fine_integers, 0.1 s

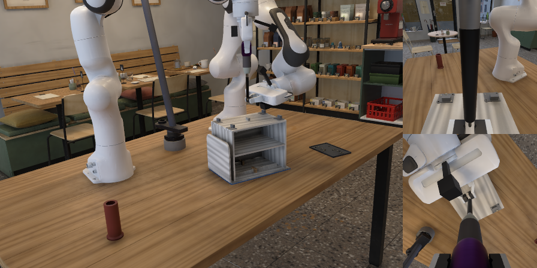R 433 11 1218, 0 0 -100, 67 -75 0, 36. L 436 21 1033, -34 -93 -16, -94 34 0, 9. Camera 1325 -1063 1343, -70 65 -30, 69 72 -6
43347,1080,121803,-29317,-11185,-54,3647,43647,2117,103314,10438,-14923,8837,865

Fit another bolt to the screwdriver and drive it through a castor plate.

43350,1088,121820,-29321,-11186,-74,2668,43643,2131,103251,10429,-14917,8847,975
